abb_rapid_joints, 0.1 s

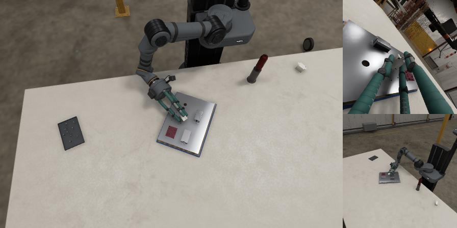R joints 29 46 64 104 40 105 -110, 542 -275 55, 86 50 -11, 10 5 99, 36. Torso joints 593. Base. Camera 935 -365 1002, -40 4 -92, 14 99 -2
MoveAbsJ [29.3,46.1,63.5,103.6,40.0,105.5,-110.1], vmax, fine, tool0;
g_MoveTo 35.6;
Set_torso [593.1];
Set_base [0.0,0.0,0.0];

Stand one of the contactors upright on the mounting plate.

g_MoveTo 44.0;
